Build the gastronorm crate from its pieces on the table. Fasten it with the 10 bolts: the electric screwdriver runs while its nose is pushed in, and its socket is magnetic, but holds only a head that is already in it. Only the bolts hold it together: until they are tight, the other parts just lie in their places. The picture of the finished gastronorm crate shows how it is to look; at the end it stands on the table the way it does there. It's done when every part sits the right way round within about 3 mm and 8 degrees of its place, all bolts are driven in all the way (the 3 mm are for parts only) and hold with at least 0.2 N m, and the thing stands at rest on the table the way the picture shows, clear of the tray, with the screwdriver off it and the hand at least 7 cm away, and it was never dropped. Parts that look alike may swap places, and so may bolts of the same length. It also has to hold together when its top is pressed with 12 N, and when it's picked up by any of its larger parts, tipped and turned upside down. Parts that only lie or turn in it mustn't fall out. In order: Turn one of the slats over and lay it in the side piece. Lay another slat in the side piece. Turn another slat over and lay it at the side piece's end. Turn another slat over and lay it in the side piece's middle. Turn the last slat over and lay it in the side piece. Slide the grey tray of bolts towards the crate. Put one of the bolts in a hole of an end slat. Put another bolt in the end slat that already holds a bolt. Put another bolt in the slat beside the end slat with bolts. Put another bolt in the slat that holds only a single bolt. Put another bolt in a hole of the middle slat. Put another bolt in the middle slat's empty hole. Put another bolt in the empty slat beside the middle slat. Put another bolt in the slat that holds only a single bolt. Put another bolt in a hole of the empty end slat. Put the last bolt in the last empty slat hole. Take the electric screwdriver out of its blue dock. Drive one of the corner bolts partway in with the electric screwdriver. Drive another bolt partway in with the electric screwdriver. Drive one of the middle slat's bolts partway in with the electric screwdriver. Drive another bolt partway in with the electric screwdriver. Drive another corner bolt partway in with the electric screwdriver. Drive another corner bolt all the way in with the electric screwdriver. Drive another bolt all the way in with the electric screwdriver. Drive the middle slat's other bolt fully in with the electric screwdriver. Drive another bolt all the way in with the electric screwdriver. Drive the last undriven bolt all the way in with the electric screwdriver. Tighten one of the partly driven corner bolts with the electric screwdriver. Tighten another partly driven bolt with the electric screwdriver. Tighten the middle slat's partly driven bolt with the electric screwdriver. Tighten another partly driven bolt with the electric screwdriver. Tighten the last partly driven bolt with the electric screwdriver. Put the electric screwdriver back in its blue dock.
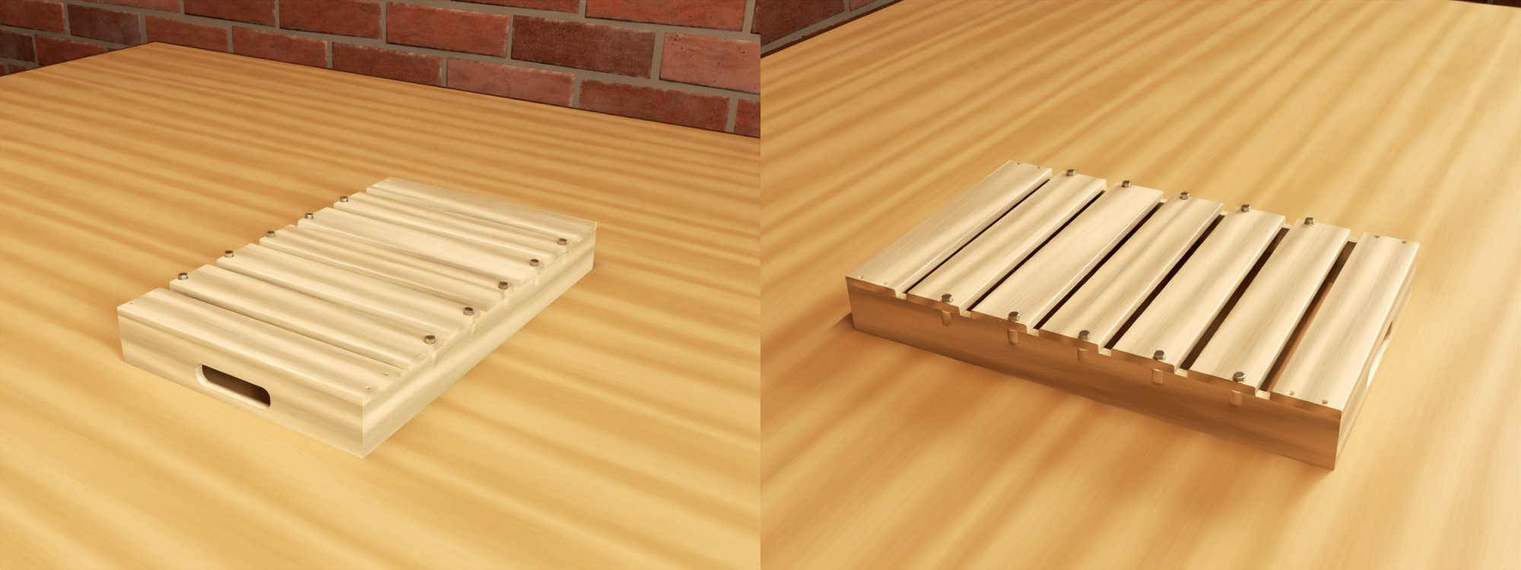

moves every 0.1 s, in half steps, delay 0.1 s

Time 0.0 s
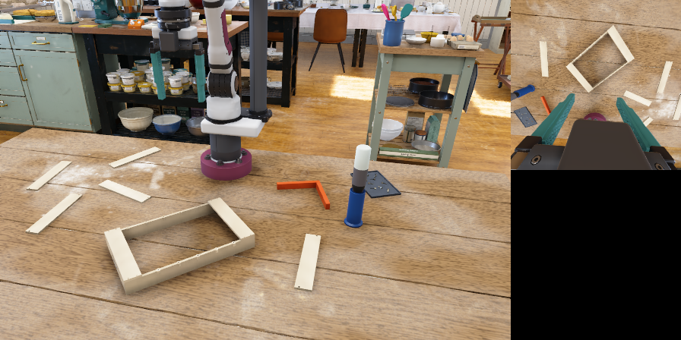C528 R455566457501600502402500520080

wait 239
R504498500
R515490500
R534490496500500500492
R561504492
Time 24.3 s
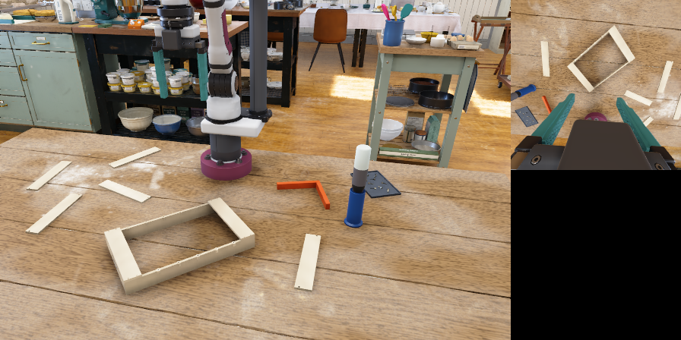C528 R458565457501600502402500520080

R584522490500500500483
R596536491
R597546493499500497491
R597552493499500497500
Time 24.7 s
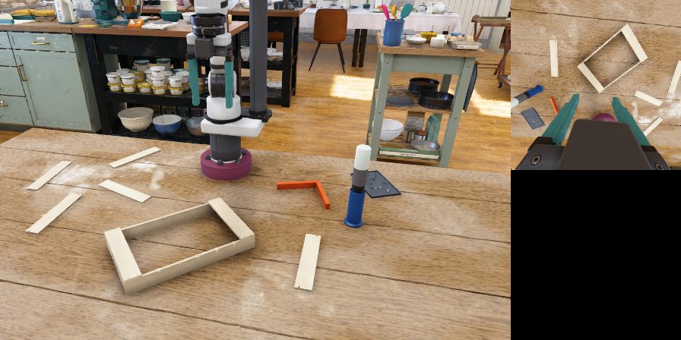C528 R475570455499600502402499521056

R595558492499502497492
R594562492
R589564492
R585570492
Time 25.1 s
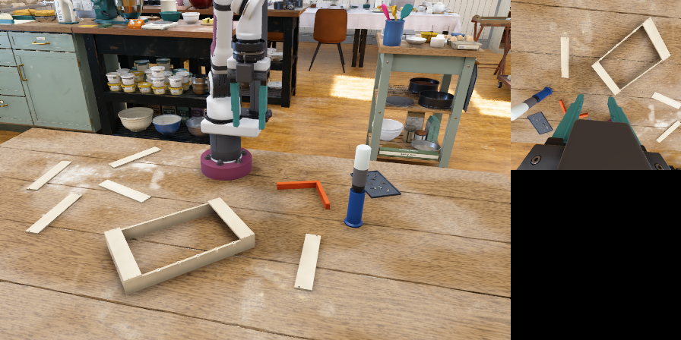C528 R494582453499600502402499522046

R582576494
R578578494
R573580494
R569584495
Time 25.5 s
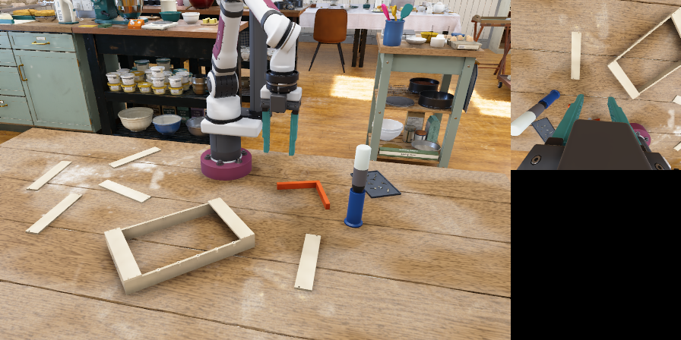C528 R510598452499600503402499522046

R564590495
R559594493
R550596492
R543598493
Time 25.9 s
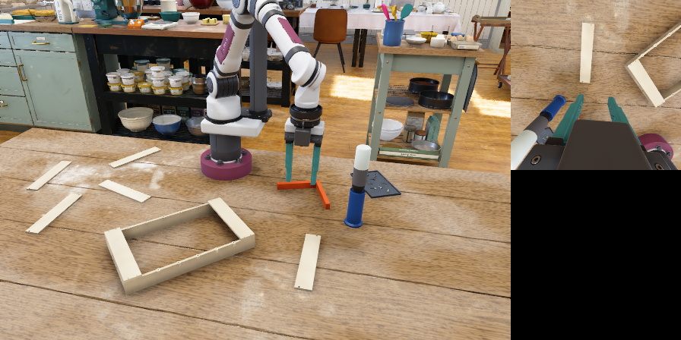C528 R523616451499600503402499522046

R534600496
R523596496
R517586496
R510562497
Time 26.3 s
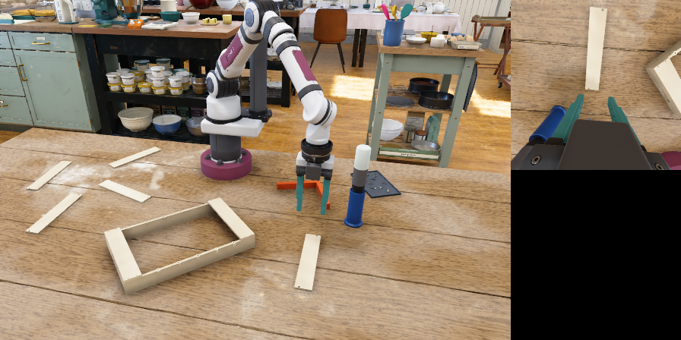C528 R529636450499600503402499522046

R505540498
R503524499
R502518501
R502514501
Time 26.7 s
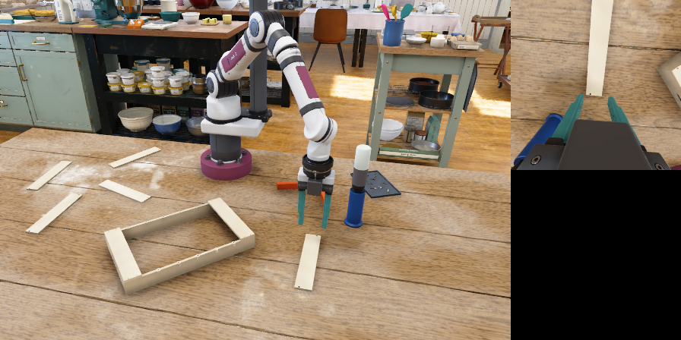C528 R530644450500600502402499522046

R502512501
R502508501
hold
hold
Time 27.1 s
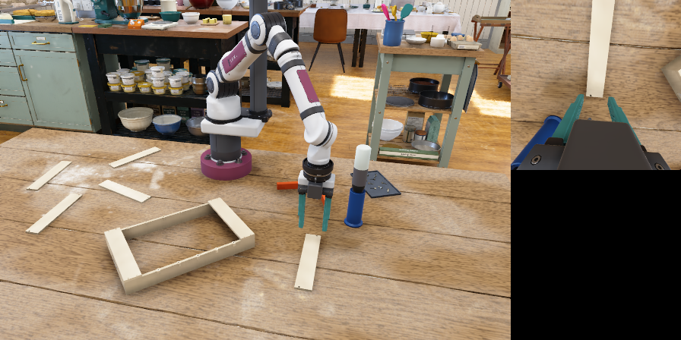C528 R531646450500600502402500522046

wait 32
R502512501
R504528500
R504532500
R503528499
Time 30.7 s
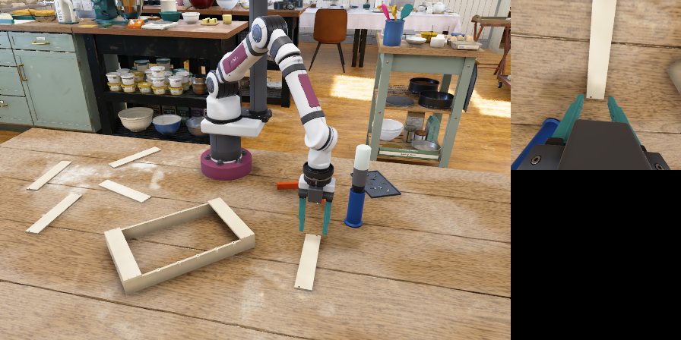C528 R531650450500600502402499522046

R500518500
R500512500
R500506500
hold
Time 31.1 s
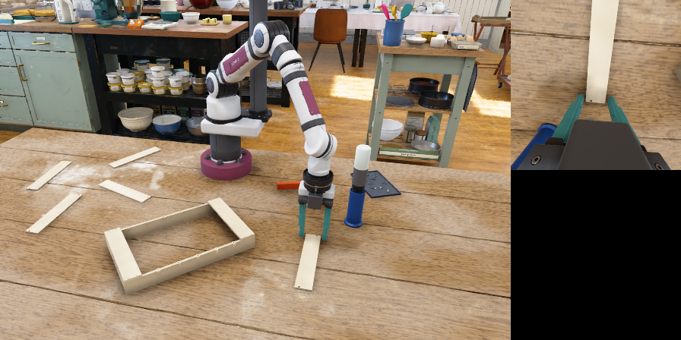C528 R531654450500600502402500522046

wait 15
R500500500500500500488
hold
hold
hold
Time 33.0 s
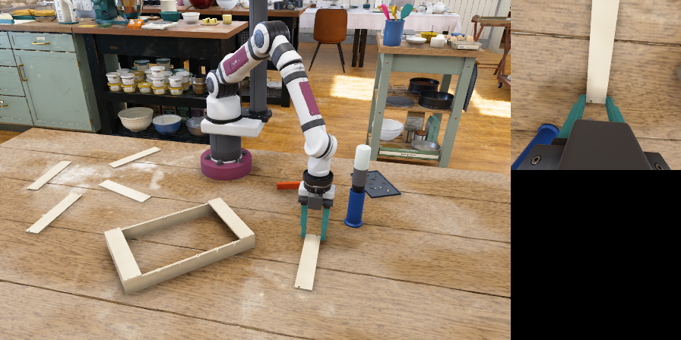C528 R531654450500600502402500522037

R501492498
R501476498500500500496
R499454497506504496500
R498430495513508488500
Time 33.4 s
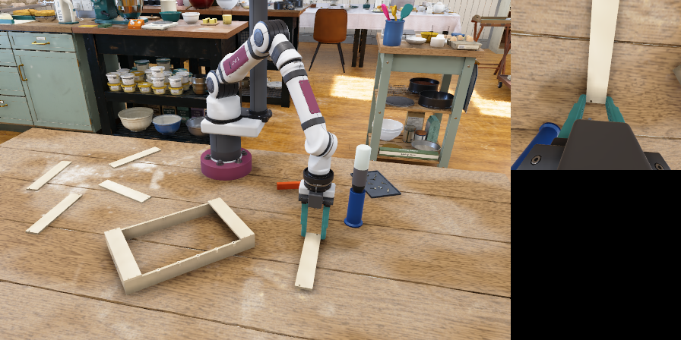C528 R531652450500600502402500522037

R497414492523512479500
R497410490533516470500
R501412487540520464500
R504418484543522461500
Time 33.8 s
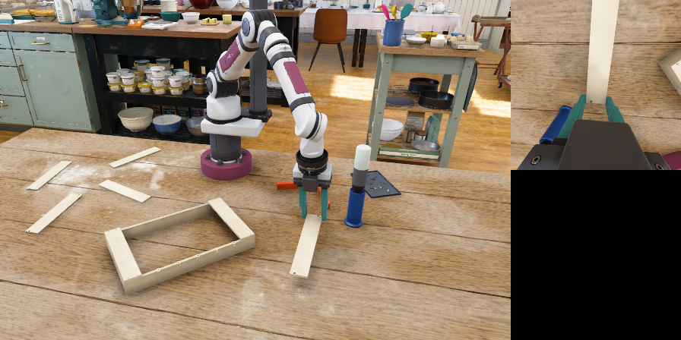C528 R531635449514598516405509530037

R507426481544522459500
R507434481545524457500
R506442479545524457500
R506448479545524456500
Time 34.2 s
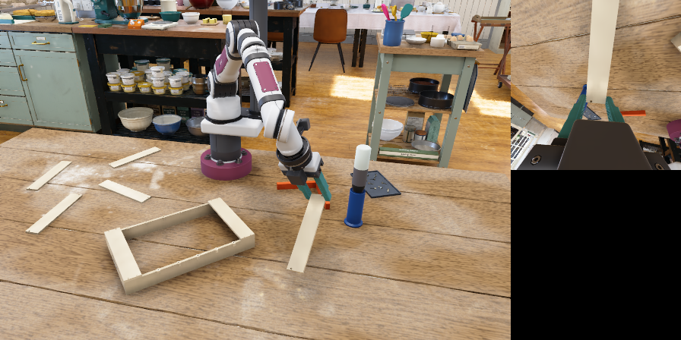C528 R533618445544581538416522550037

R507454477546524454500
R507458477546526454500
R507464477547526456500
R506470479547526456500
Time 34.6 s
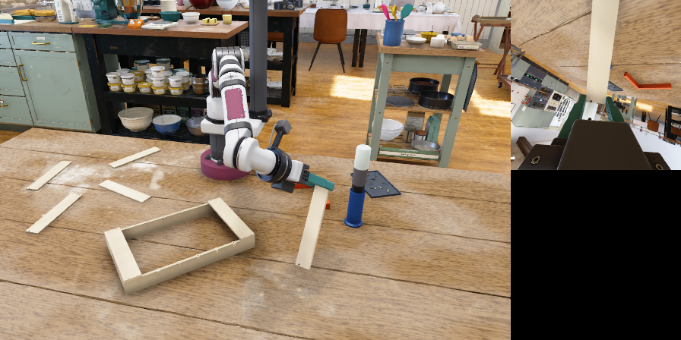C528 R535606440572549549434526570037

R505476481548526454500
R505482481546526454500
R505492481545524456500
R504502484544522459500
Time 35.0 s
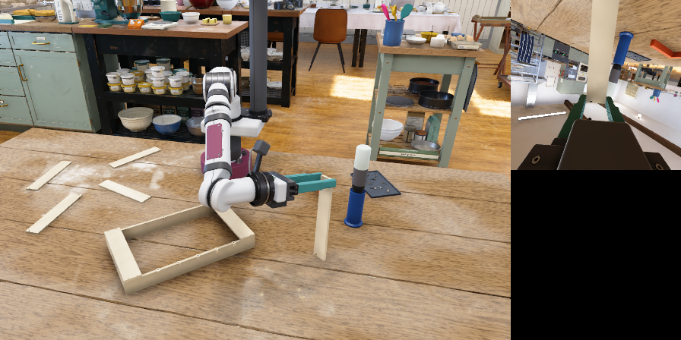C528 R536599435590507544455518588037

R503514488537520467500
R500526494523514479500
R491528494511506489500
R474520490
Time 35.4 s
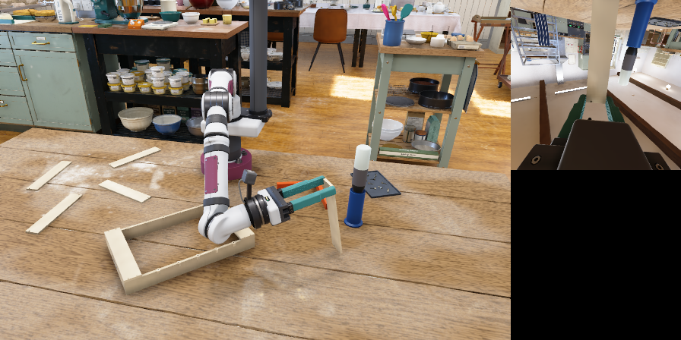C528 R536601432593476530470503595037

R449518482499500504500
R425520477497500512500
R416526473492500527500
R417530471486500542500
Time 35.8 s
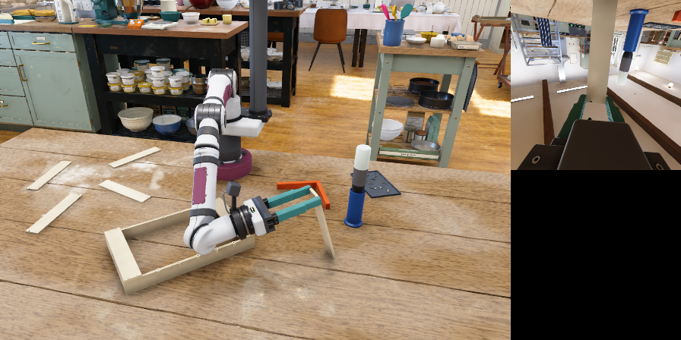C528 R526605428593478529471502596037

R422534474482500555500
R430538477480502561500
R439538480479502565500
R445540482480500567500
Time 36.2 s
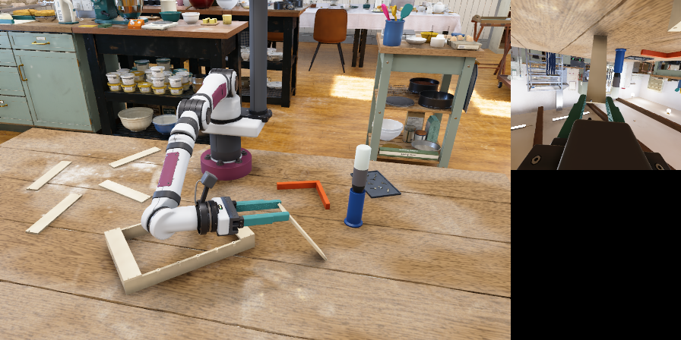C528 R511612424595514529470502595037

R450540485480500567500
R456542487481500565500
R461544489479500565500
R465546491478498567500
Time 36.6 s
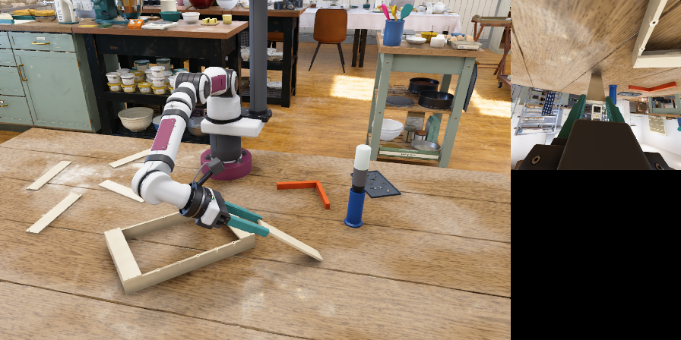C528 R502622421578558524470501595037

R469548490480498567500
R472550489481500565500
R474556490481500565500
R478562491480500563500
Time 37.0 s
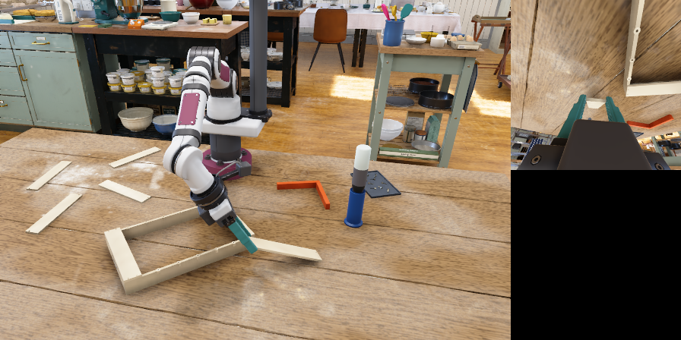C528 R496634419543589514469500595037

R483564495482500555500
R488558497486500542500
R494544500492498527500
R498528499
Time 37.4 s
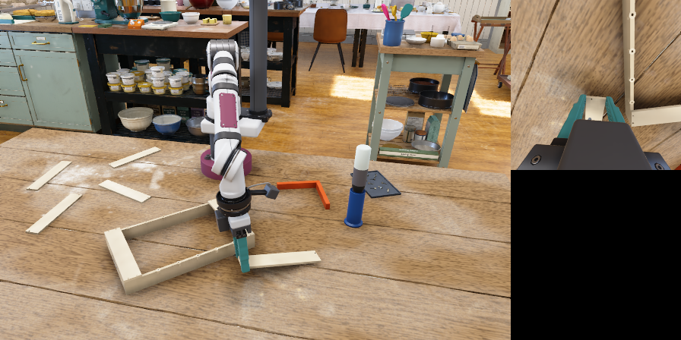C528 R491648418507600503469499595037

R500518500
R500514500
R500510500500500500514
R500504500500500500509
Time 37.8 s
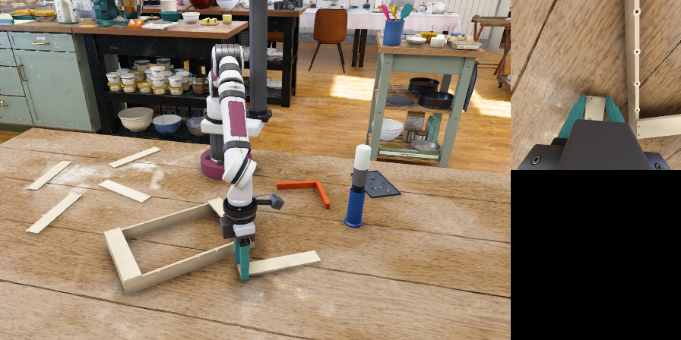C528 R491653418502600502468499595037

hold
hold
hold
hold
R509500504
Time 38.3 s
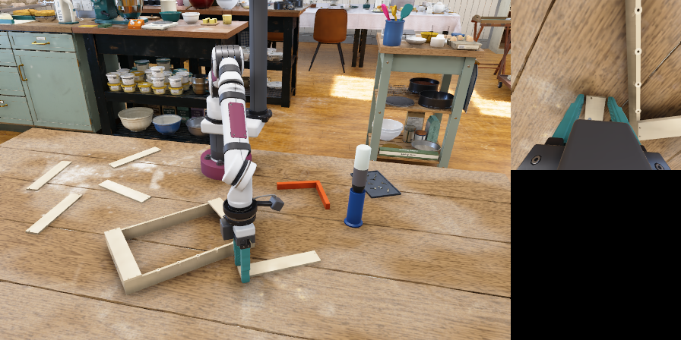C528 R491654418502600502468499595046

R525500508
R547498512
R568498518
R577498524
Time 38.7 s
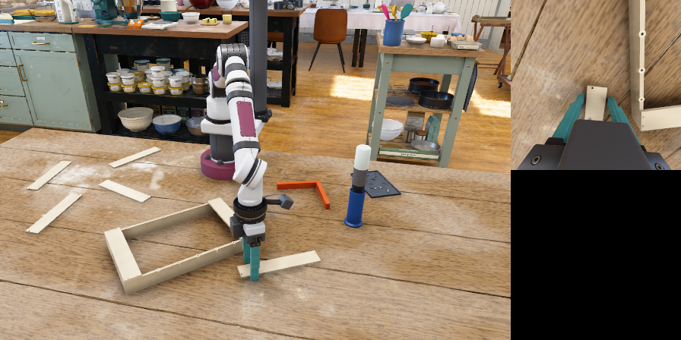C528 R497653419501600502468499595046

R572500524
R557502518
R539502511
R521500506
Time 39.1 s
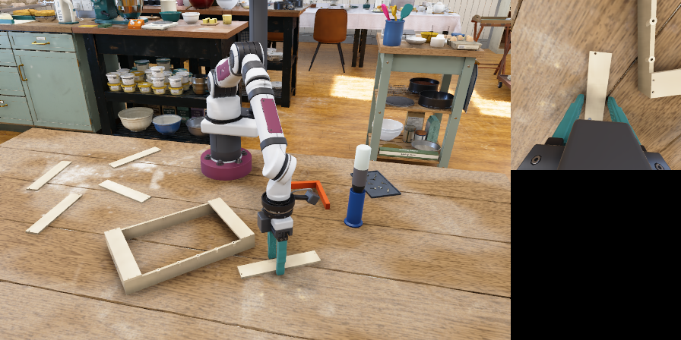C528 R511654424501600502468499595046

hold
R502500501
hold
hold
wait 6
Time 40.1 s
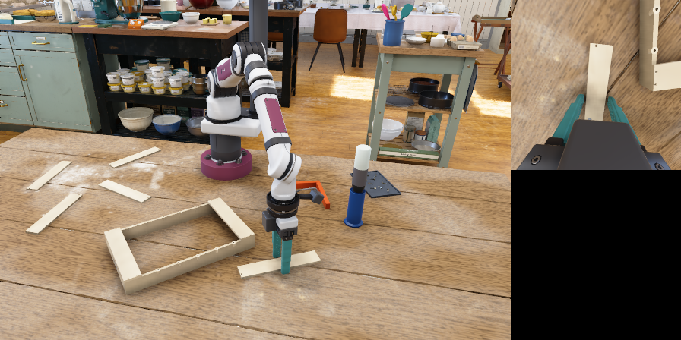C528 R513654424502600502468499595046

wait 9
R500502500
R500502500500502500482
hold
hold
hold
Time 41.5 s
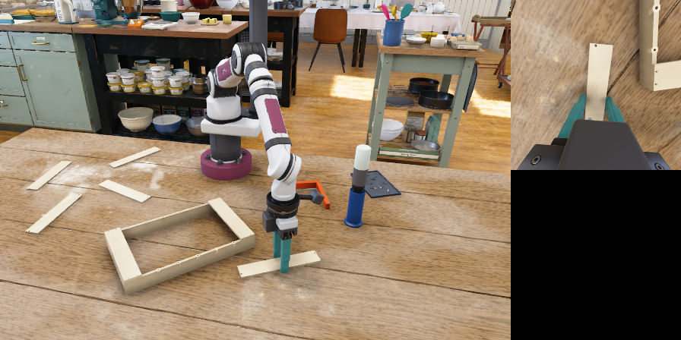C528 R513654424502600502469499595037

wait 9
R498490499
R496474499500502500500
R483454500500516500500
R463440501500534500500
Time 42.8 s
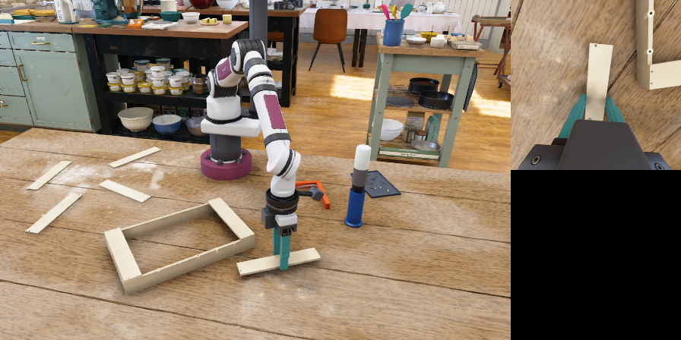C528 R512650424502600501471499596036

R438442506500548500500
R419452509502554501500
R410464516502558501500
R410472522501558503500
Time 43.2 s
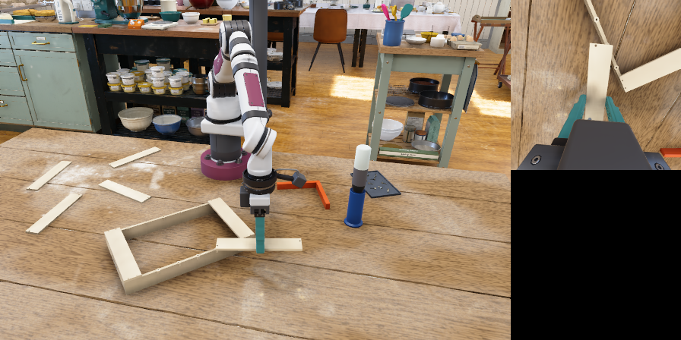C528 R499639424503600500504499600036

R410480531501558503500
R410486538501560503500
R413492545502560501500
R417500551502560501500
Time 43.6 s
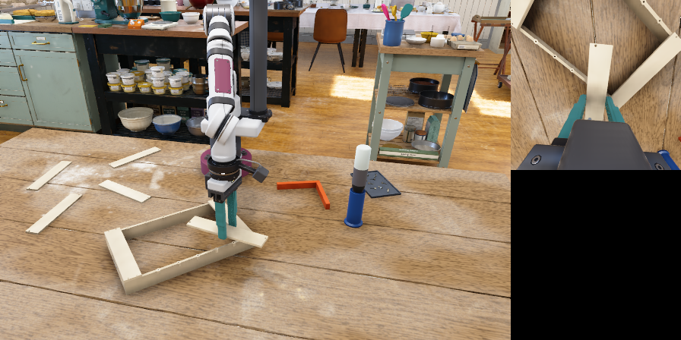C528 R481635429502600499545500589036

R425510554502560501500
R432518557502558501500
R449524549502550501500
R469530535501538503500
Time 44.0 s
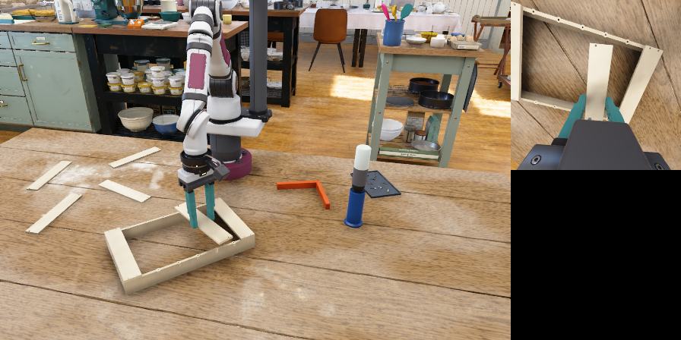C528 R466637439503600498577499564036

R486530520501522503500
R494526509
R499518504
R500514500
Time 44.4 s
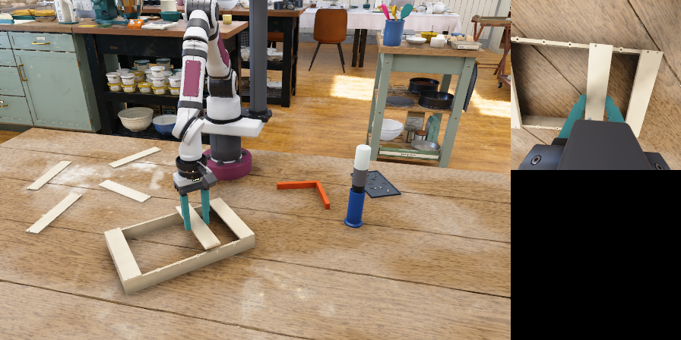C528 R463643442501600499585499553036

R498508499
hold
hold
hold
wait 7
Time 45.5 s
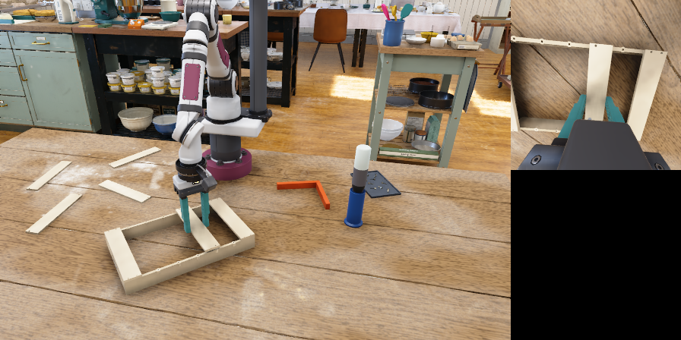C528 R462645442501600499585500553036

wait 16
R502502501
R503502499498502499500
R503502499
R500502500500500500514
R500502500500500500507
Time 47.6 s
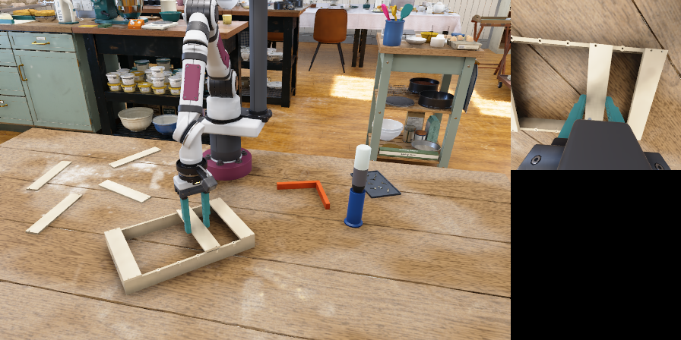C528 R463645442502600498585500552036

R500500500
hold
hold
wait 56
R500494500
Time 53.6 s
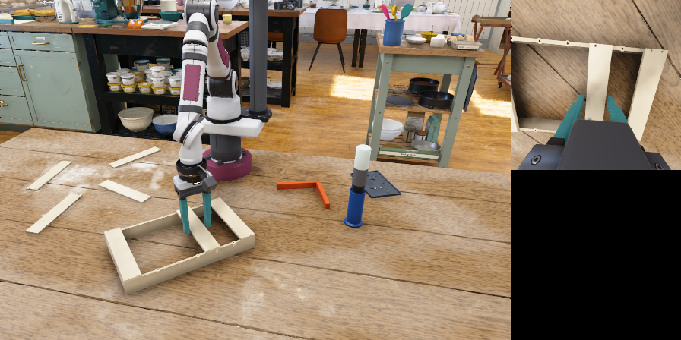C528 R463645442502600498585500552043

R499482502500498500500
R487470512500496500504
R462468530502490501500
R440470549502484501500
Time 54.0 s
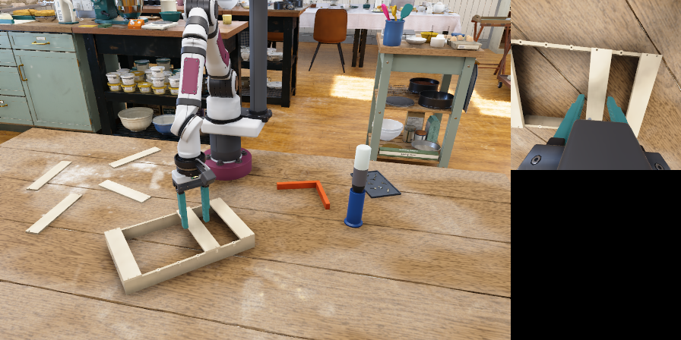C528 R461641444502600497584500554047

R428478562502482501500
R423486571502482501500
R421494574502484501500
R421498574502486501500
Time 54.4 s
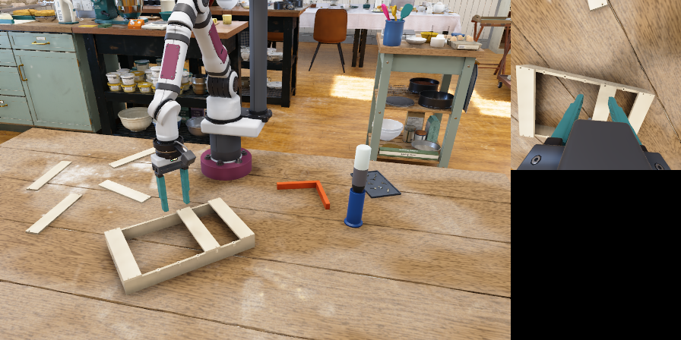C528 R446637457502600498577500564047

R421500574504486501503
R419504574503484503500
R421506574503484503500
R423510575503486503496
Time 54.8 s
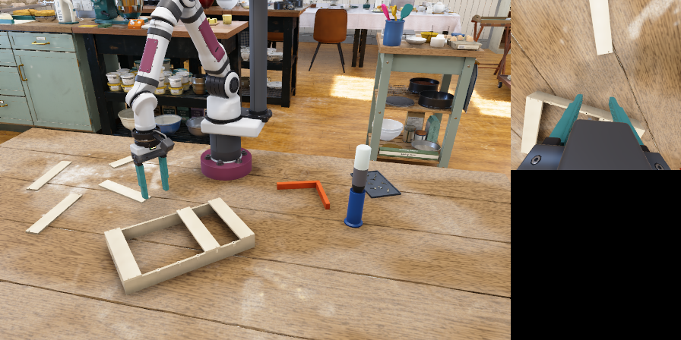C528 R431637472503600498570500572050

R424514573504486501500
R424518573504484501500
R422520572503484503500
R424526573503484503500
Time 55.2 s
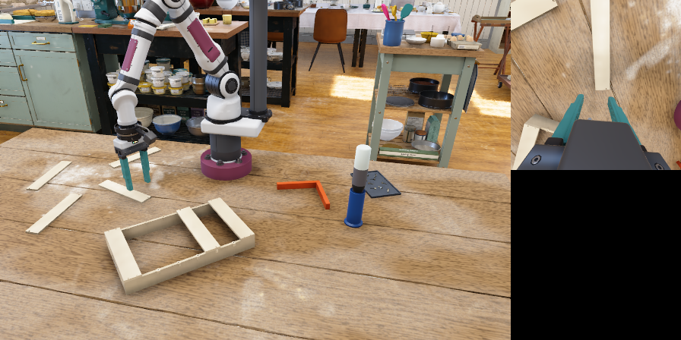C528 R415640488503600498561499579046

R427534570503484503500
R438540559503484503500
R458542541503488503500
R476540523
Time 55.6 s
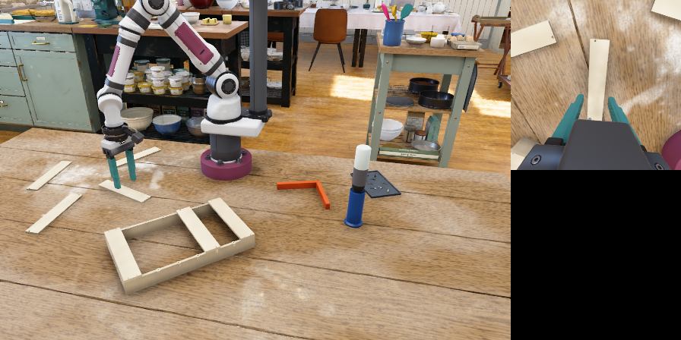C528 R402647501503600499552499585046

R490534509501498503500
R497524501
R499516497
R498510499
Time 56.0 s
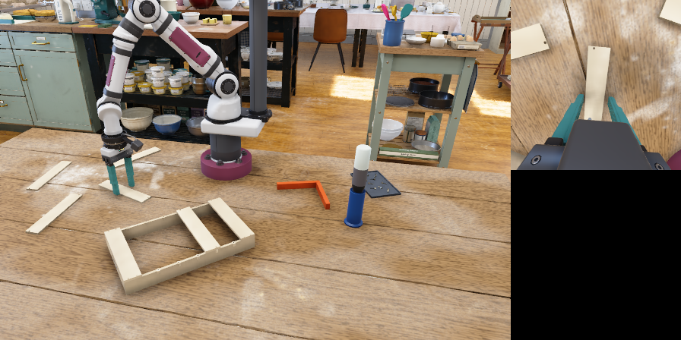C528 R400653503502600500551499586046

R498504499500500500500
hold
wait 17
R500500500500500500482
hold
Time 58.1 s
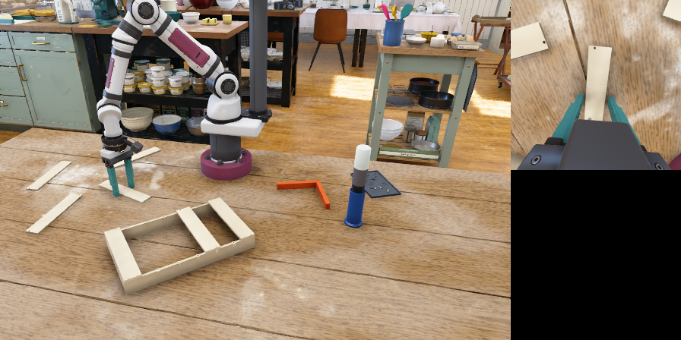C528 R400654503502600500551499586046

hold
hold
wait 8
R500496500
R501482498
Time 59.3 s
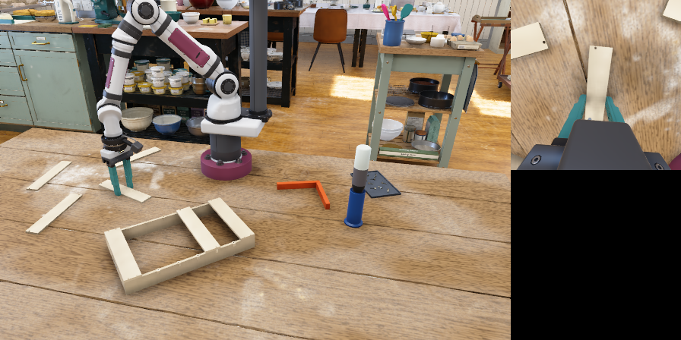C528 R400654503502600500551499586036

R508464490500502500500
R522452466500510500500
R539448440500516500500
R550456421501518498500
